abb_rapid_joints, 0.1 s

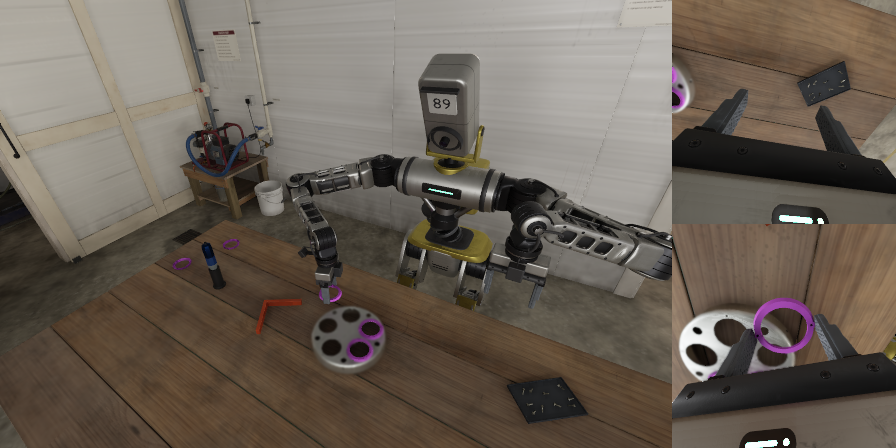R joints 75 59 -88 115 79 -84 -53, 390 -240 90, 0 0 -100, -94 -34 0, 74. L joints 83 65 -62 128 102 -109 64, 329 250 261, 0 0 -100, 0 100 0, 86. Torso joints 385. Base. Camera 1012 260 854, -68 -50 -54, -55 83 -7
T_ROB_R: MoveAbsJ [75.0,58.8,-87.7,114.6,78.6,-83.7,-53.3], vmax, fine, tool0;
T_ROB_R: g_MoveTo 74.0;
T_ROB_L: MoveAbsJ [83.3,65.0,-61.6,127.5,101.7,-109.3,63.9], vmax, fine, tool0;
T_ROB_L: g_MoveTo 86.3;
Set_torso [384.6];
Set_base [0.0,0.0,0.0];

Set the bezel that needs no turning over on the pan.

T_ROB_R: MoveAbsJ [73.7,49.9,-88.3,112.0,76.3,-84.1,-50.4], vmax, fine, tool0;
T_ROB_R: g_MoveTo 69.2;
Set_base [-0.2,0.0,0.0];
